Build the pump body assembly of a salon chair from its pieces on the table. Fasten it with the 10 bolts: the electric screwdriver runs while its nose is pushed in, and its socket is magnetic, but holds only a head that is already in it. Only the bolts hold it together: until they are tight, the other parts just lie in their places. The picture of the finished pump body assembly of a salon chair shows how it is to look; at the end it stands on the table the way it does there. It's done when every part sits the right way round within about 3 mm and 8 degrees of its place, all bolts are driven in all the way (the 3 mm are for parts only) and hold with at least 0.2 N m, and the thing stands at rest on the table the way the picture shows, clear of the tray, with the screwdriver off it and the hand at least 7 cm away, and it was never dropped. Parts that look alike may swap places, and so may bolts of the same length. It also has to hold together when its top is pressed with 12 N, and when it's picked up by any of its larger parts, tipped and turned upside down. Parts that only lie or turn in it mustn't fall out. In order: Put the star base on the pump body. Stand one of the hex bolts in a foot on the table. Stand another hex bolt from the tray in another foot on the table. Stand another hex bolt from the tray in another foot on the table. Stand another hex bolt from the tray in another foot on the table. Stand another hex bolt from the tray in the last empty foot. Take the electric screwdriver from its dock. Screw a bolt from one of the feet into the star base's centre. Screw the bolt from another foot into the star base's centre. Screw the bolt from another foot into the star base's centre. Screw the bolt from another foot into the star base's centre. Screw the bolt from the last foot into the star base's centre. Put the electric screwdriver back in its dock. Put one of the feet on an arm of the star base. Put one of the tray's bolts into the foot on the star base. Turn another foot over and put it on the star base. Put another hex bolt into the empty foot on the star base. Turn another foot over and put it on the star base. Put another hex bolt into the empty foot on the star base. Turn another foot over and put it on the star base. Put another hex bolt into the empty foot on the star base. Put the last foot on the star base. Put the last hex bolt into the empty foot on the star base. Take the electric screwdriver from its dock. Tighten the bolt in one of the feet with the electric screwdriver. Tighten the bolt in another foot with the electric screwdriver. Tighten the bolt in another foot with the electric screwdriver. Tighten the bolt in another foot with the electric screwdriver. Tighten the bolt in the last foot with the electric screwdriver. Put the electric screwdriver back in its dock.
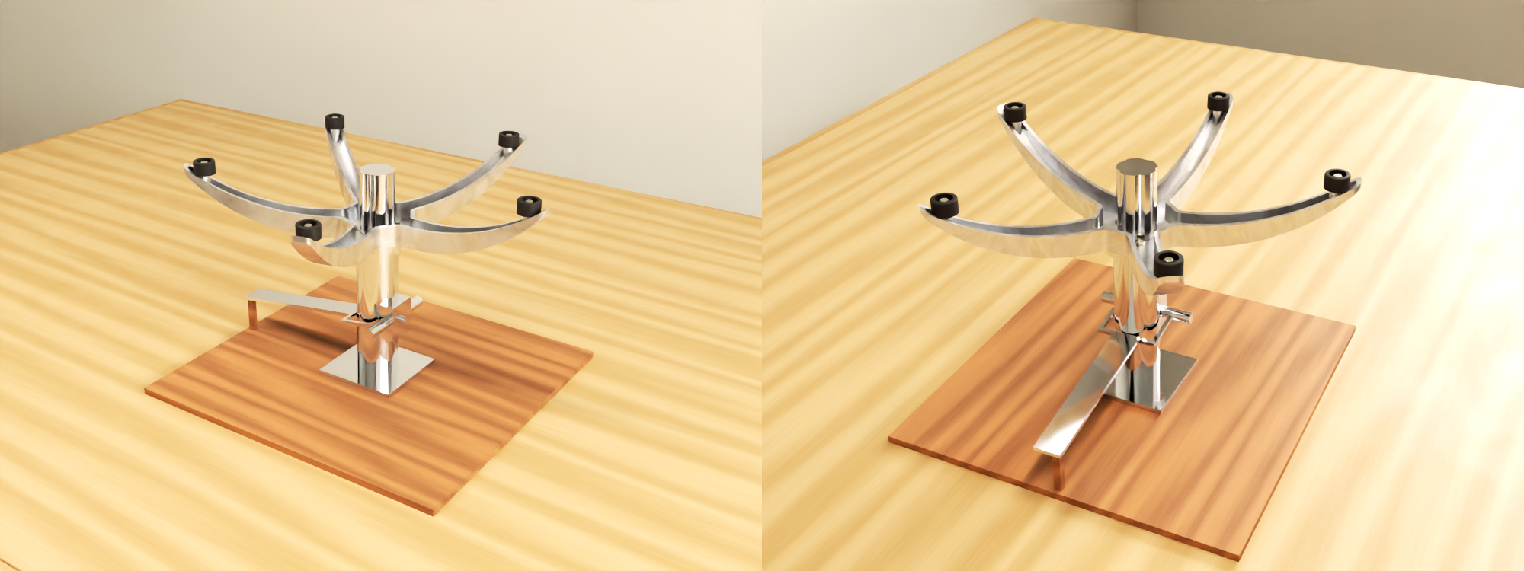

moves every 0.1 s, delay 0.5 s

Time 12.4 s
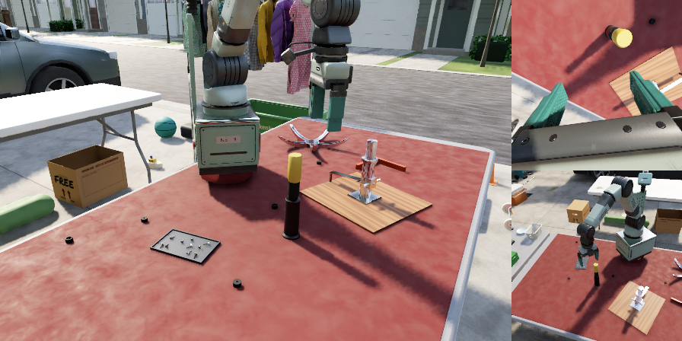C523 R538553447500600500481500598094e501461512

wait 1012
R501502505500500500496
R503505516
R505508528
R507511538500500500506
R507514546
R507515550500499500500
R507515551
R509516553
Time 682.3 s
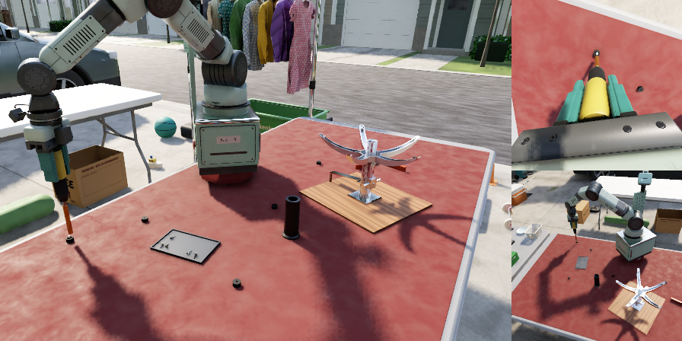C523 R383588451499600500515500599034e442486488

R499502508495500500500
R499501506496500500500
R499500504
R500500502499500500500
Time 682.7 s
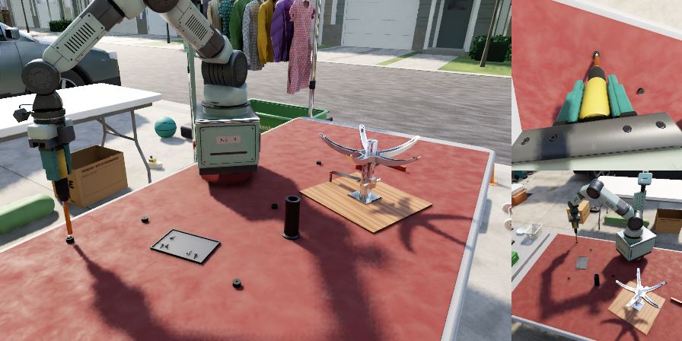C523 R382589454499600493515507599034e439483492

hold
hold
hold
hold
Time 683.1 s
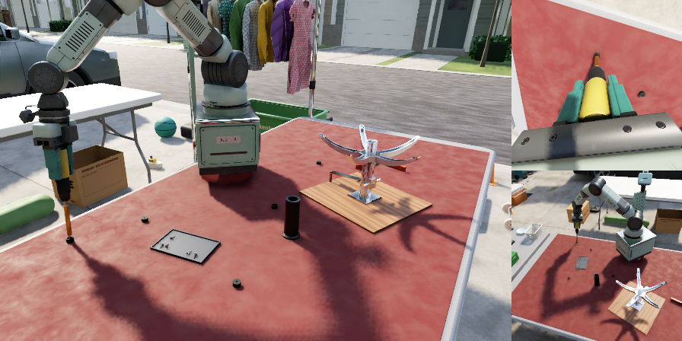C523 R382591457499599486515514598034e436480496

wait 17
R499499499
hold
hold
hold
hold
hold
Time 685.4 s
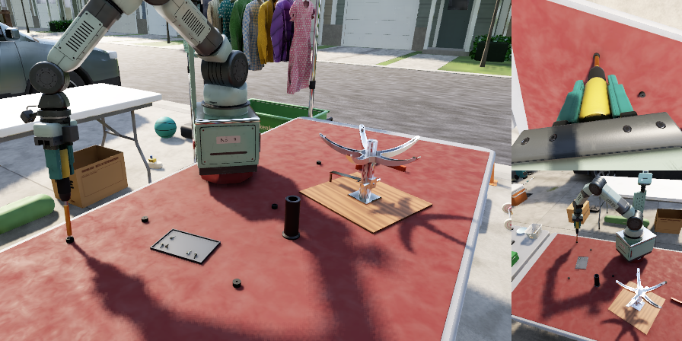C523 R382591458499599485515515598034e436480497

hold
hold
hold
hold
hold
hold
hold
R501499500
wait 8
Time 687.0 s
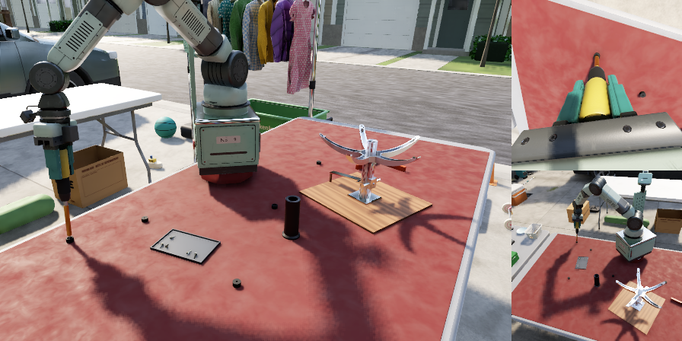C523 R382591457499599485515515598034e436480496

hold
hold
R500500500
R500501500
R500502500
R500502499
R500499500
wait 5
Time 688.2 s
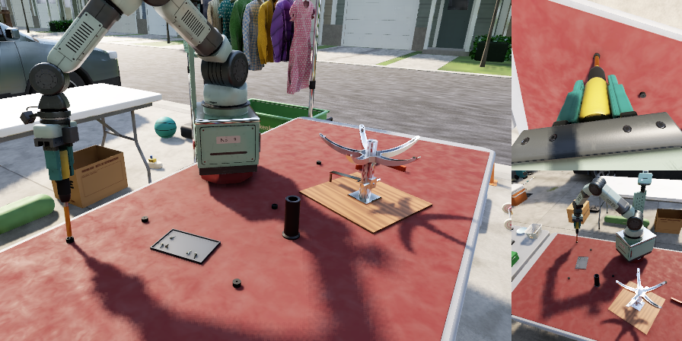C523 R382592457500599485515515598034e436480496

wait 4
R500500499
R500501499
R500502499
R500504499
R501505499
hold
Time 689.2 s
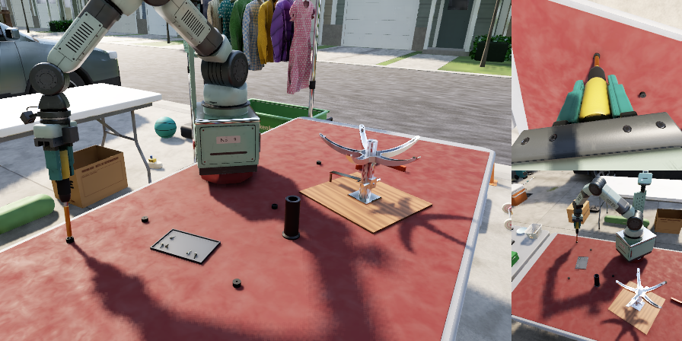C523 R382592457499599485515515598034e436480496

hold
hold
hold
R501500501
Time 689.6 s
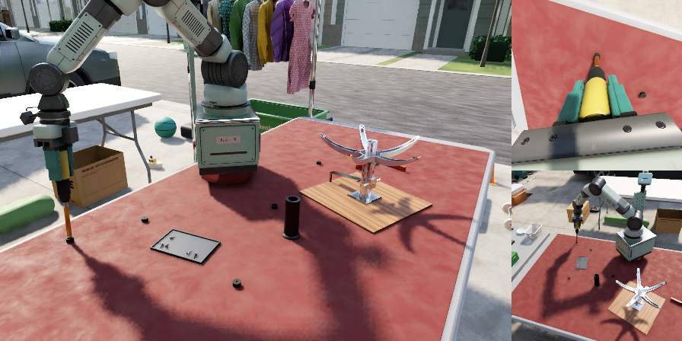C523 R382592457500599485515515598034e436480496

R501496502
R501493502
R500490502
R501487501
R502486502
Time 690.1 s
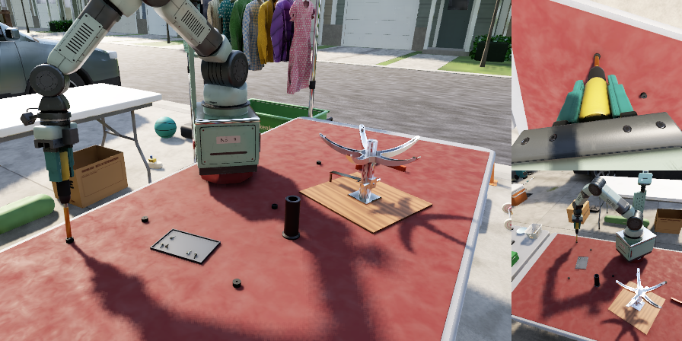C523 R382592457499599485515515598034e436480496

R503486501
R504488502
R503491501
R501493501
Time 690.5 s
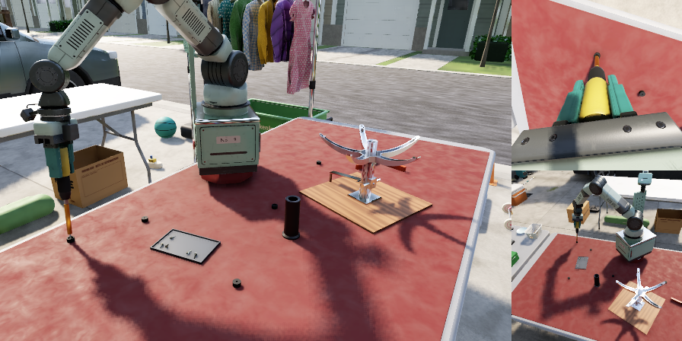C523 R382589458499599485515515598034e436479497

R500496500
hold
hold
hold
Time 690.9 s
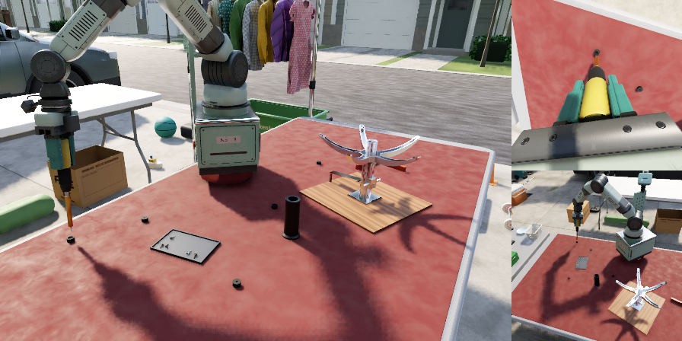C523 R383584458500599485515515598034e439476499

hold
hold
hold
hold
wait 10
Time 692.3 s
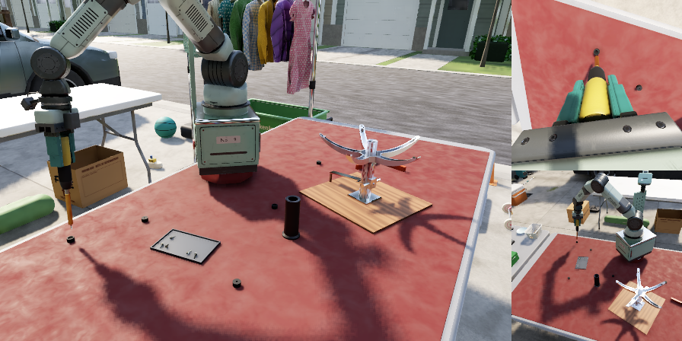C523 R383583458499599485515515598034e439475499

hold
hold
hold
hold
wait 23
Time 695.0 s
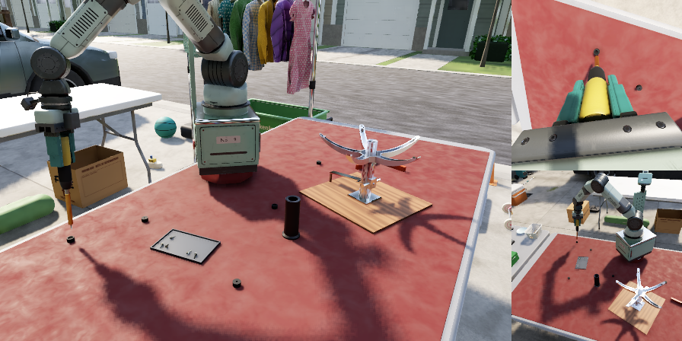C523 R383583458499599485515515598034e439475499

hold
hold
hold
hold
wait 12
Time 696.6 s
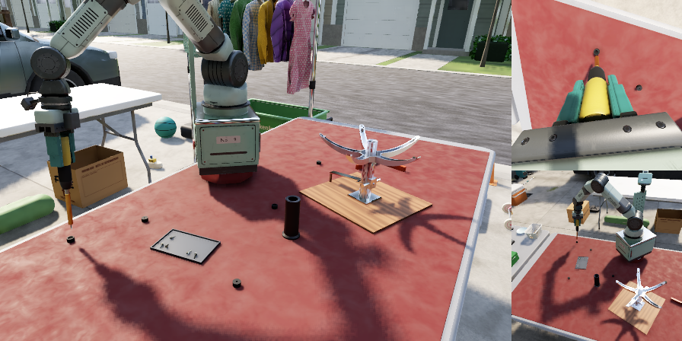C523 R383583458499599485515515598034e439475499

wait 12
R503498498
R512496491
R522494482500499500500
R533492475
R538491472501499500500
R542490471
R542490474501499500500
R545489474
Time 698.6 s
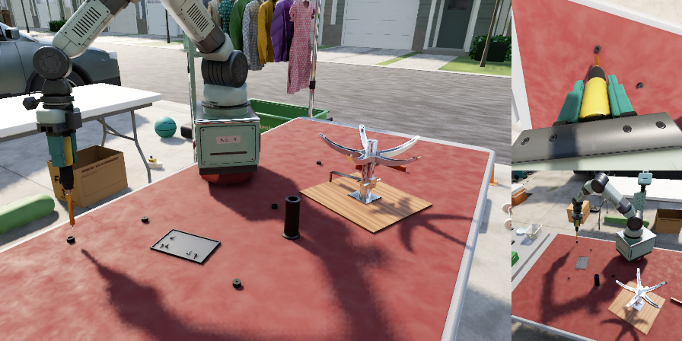C523 R387583456499599485515515598034e441474499

R546490477501499500500
R548491478
R551491479501499500500e532497497
R550491481
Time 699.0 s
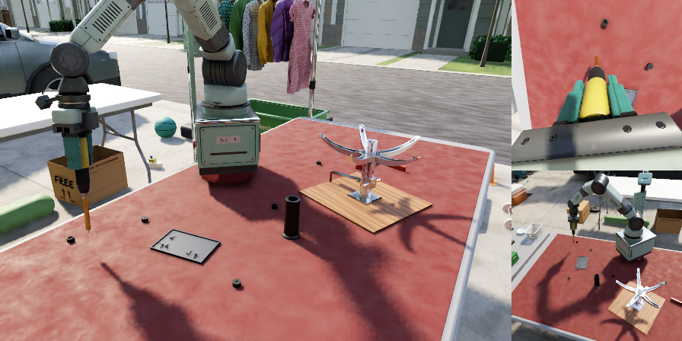C523 R403579445499599486514514598034e451472496

R552490482500498500500
R549490486
R550490489501499499500
R552490492501499499500
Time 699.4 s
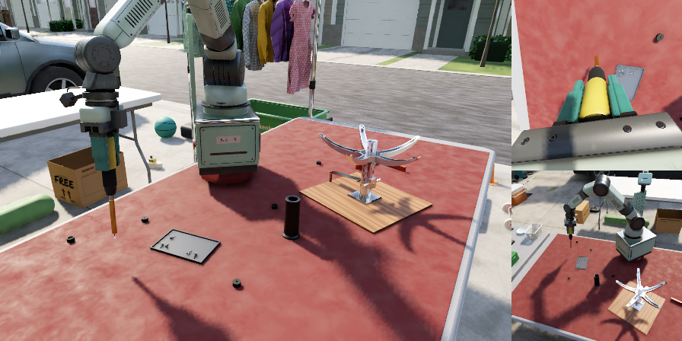C523 R422575436499599487513513598034e463470495

R552489494501499500500
R554488496
R554489497501499500500
R553491500
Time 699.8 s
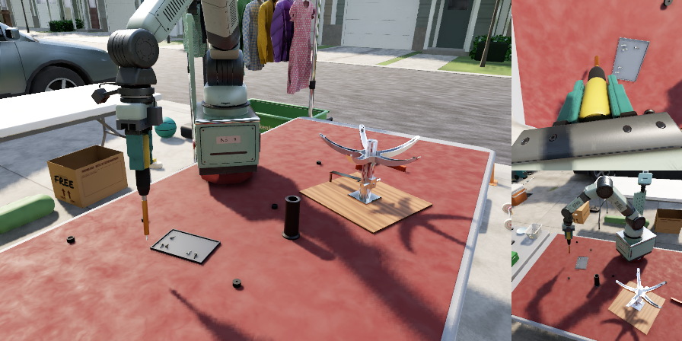C523 R443572429499599488511512599034e475468496

R552492502501498500500e526498510
R552491504
R553490506
R552490508501499499500
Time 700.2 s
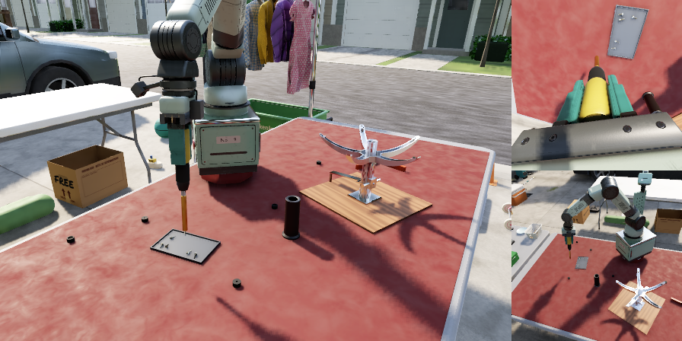C523 R465567427499599489510511599034e486466499

R550492510
R551491512501499500500
R552489515501499500500
R552487518
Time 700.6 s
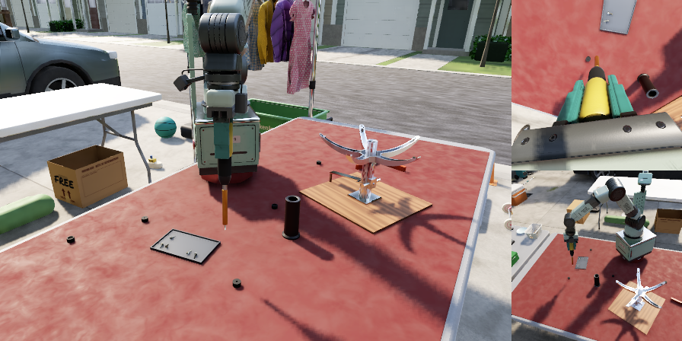C523 R487564429499599490508510599034e496465504

R550487520501499500500
R547488522
R545489524501499500500
R545490527
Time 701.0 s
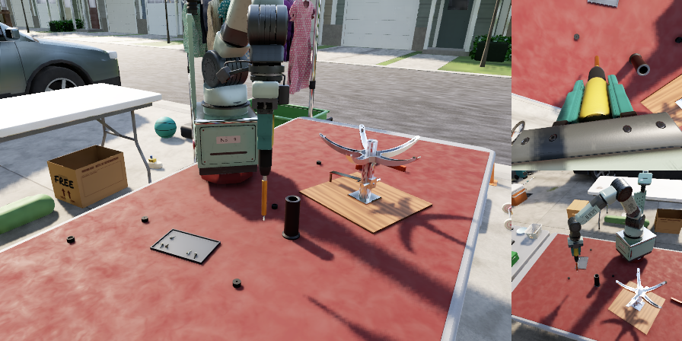C523 R508561433500600491507509599034e504464510

R543491528501498500500
R543490531
R543489533
R541489534501499500500
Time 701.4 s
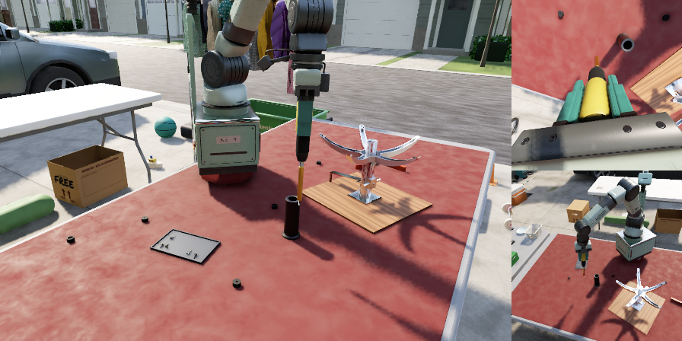C523 R528556442500600492506508600034e510462517

R540490536
R538489538501499500500e508498520
R534489538501499499500
R534489540501498499500
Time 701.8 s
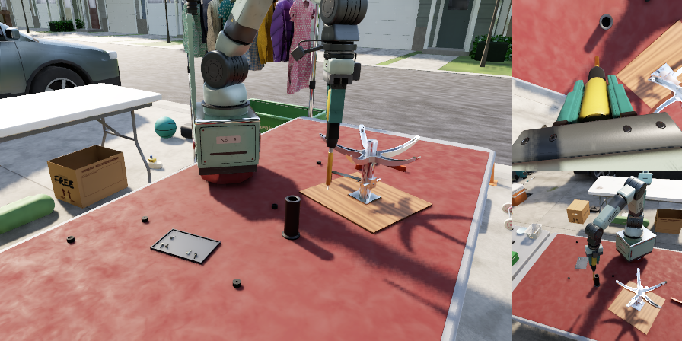C523 R546552455500600493504507600034e513461525

R532490541
R532490544501499500500
R528490544501499500500
R527490546501499500500
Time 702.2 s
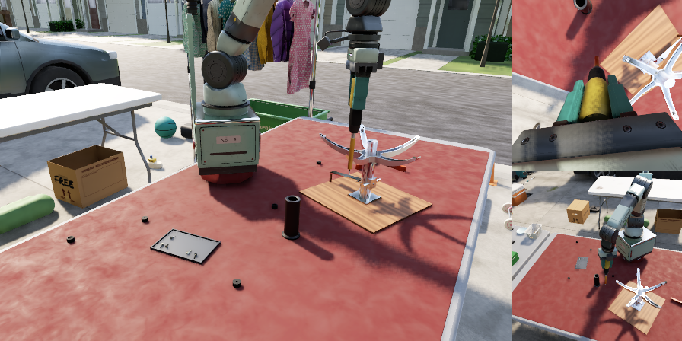C523 R562548470500600495502505600034e516460533

R524490546501499500500
R522490547501499500500
R518491547501499500500
R516494544502499500500
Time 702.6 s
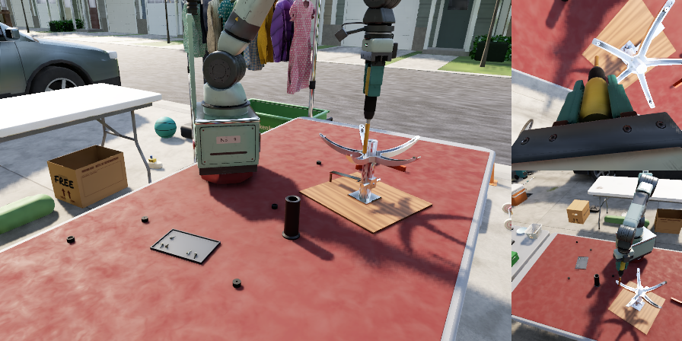C523 R575544488500600496501504600034e517458541

R512500535501499500500
R508509523
R505517514
R502522505501500500500
